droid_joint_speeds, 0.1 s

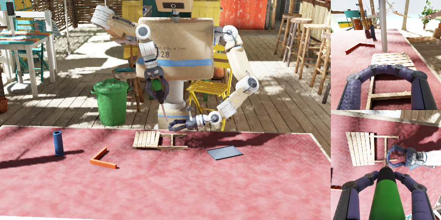R joints 118 14 -111 111 -52 17 101, 350 -61 261, 2 25 -97, 0 97 25, 28, tips 0 -22 145, 0 23 146. L joints 34 24 -63 74 -39 25 111, 350 -23 97, 0 -97 -25, -100 0 0, 0, tips 0 4 128, 0 -4 129. Torso joints 539. Base. Camera 1936 49 828, -93 -5 -37, -5 100 0

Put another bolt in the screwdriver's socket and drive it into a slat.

[0.04, -0.01, 0.02, 0.02, -0.03, 0.00, 0.02, 0.90, 0.000, 0.000, 0.000, 0.000, 0.000, 0.000, 0.09, 0.17, 0.04, -0.02, -0.12, 0.15, 0.00, 1.00, 0.000, 0.000, 0.000, 0.000, 0.000, 0.000, 0.000, 0.000, 0.000, 0.00]
